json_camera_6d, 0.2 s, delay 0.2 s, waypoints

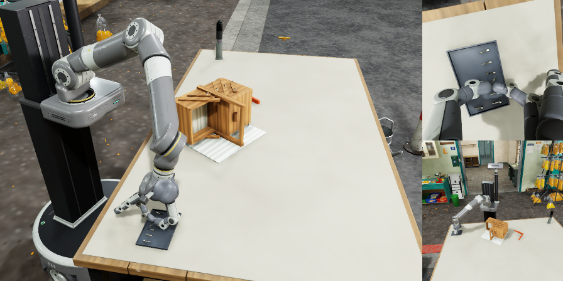R -173 249 1153, -20 88 43, -87 -36 32, 0, tips 0 -13 158, 30 115 165, 0 9 160, -30 116 164. Base. Camera 855, 0 -84 -55
{"arm": {"position": [-0.173, 0.249, 1.153], "rotation": [-0.440, 0.315, -0.841, -0.875, -0.361, 0.322], "gripper": 0.000, "thumb": [0.000, -0.013, 0.158], "index": [0.030, 0.115, 0.165], "middle": [0.000, 0.009, 0.160], "ring": [-0.030, 0.116, 0.164]}, "base": [0.000, 0.000, 0.000]}

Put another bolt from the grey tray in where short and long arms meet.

{"arm": {"position": [-0.173, 0.241, 1.148], "rotation": [-0.432, 0.317, -0.844, -0.879, -0.358, 0.315], "gripper": 0.000, "thumb": [0.000, -0.011, 0.156], "index": [0.030, 0.114, 0.166], "middle": [0.000, 0.005, 0.158], "ring": [-0.030, 0.113, 0.166]}, "base": [0.000, 0.000, 0.001]}
